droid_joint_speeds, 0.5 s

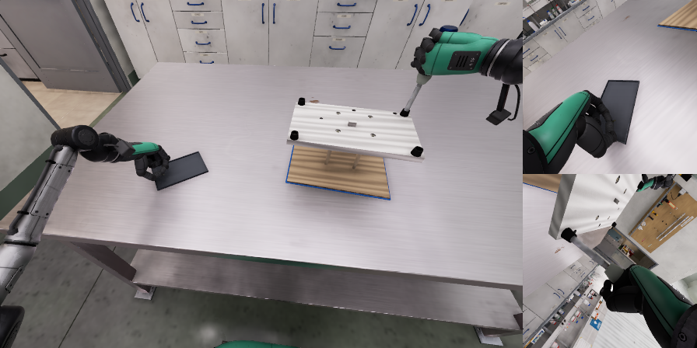R joints 55 32 -7 73 87 -57 -142, 742 -290 286, 99 7 -9, -8 98 -16, 0, tips 35 64 103, 20 39 66, 5 37 66, -9 34 62, -22 33 58. L joints 22 37 3 94 55 -75 -11, 536 344 19, -9 -17 -98, -97 26 4, 0, tips 18 -40 105, 19 -53 107, 7 -45 63, -10 -43 56, -22 -42 51. Torso joints 206. Base. Head 7 39. Camera 157 10 491, 65 9 -75, 11 -99 -2

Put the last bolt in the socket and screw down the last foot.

[0.00, 0.00, 0.00, 0.00, 0.00, 0.00, 0.00, 1.00, 0.000, 0.000, 0.000, 0.000, 0.000, 0.000, 0.000, 0.000, 0.000, 0.000, 0.000, 0.000, 0.000, 0.000, 0.000, -0.15, -0.13, 0.04, 0.27, -0.57, 0.06, 0.81, 1.00, 0.000, 0.000, 0.000, 0.000, 0.000, 0.000, 0.000, 0.000, 0.000, 0.000, 0.000, 0.000, 0.000, 0.000, 0.000, 0.000, 0.000, 0.000, 0.000, 0.00, 0.00]
